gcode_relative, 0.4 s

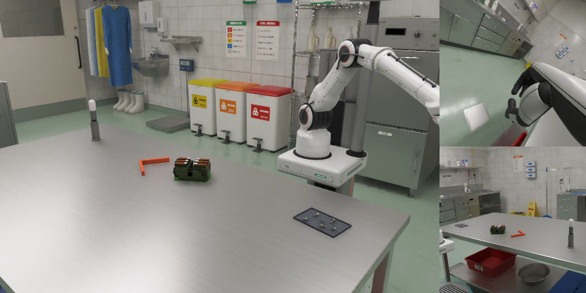R 501 665 145, 20 12 -97, 77 60 24, 2, tips 24 49 155, 26 84 157, 9 61 105, -14 57 94, -30 56 85. Base. Camera 1534 721 598, -72 -62 -33, -65 76 -1

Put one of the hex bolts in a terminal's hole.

G91 G1 X10.9 Y-71.0 Z-2.4 A-2.3 B-8.0 C8.5 S0.9
